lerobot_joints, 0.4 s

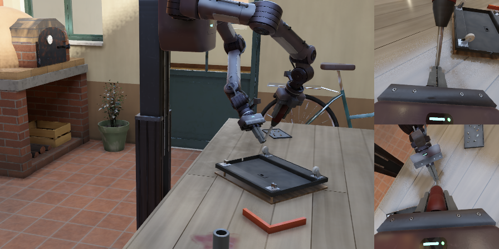R joints 83 13 -115 76 -54 28 33, 416 26 945, -38 32 -87, 80 58 -14, 35. L joints 23 50 -98 101 25 -19 -136, 349 82 817, 57 -48 -66, -64 -77 0, 2. Torso joints 876. Base. Camera 518 -1747 1367, -26 93 -26, 96 27 1
{"right_j1.pos": 83.4, "right_j2.pos": 12.6, "right_j3.pos": -115.3, "right_j4.pos": 76.5, "right_j5.pos": -54.1, "right_j6.pos": 28.3, "right_j7.pos": 33.4, "right_grip.pos": 32, "left_j1.pos": 23.0, "left_j2.pos": 50.0, "left_j3.pos": -98.0, "left_j4.pos": 100.7, "left_j5.pos": 25.1, "left_j6.pos": -19.2, "left_j7.pos": -135.5, "left_grip.pos": 1, "t1.pos": 876.4, "forward.pos": 0.0, "left.pos": 0.0, "turn_left.pos": 0.0}

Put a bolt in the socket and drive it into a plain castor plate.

{"right_j1.pos": 83.1, "right_j2.pos": 13.5, "right_j3.pos": -115.3, "right_j4.pos": 77.2, "right_j5.pos": -53.7, "right_j6.pos": 28.1, "right_j7.pos": 33.1, "right_grip.pos": 0, "left_j1.pos": 22.8, "left_j2.pos": 50.0, "left_j3.pos": -98.1, "left_j4.pos": 100.7, "left_j5.pos": 25.6, "left_j6.pos": -19.0, "left_j7.pos": -136.0, "left_grip.pos": 0, "t1.pos": 876.5, "forward.pos": 0.0, "left.pos": 0.0, "turn_left.pos": 0.0}
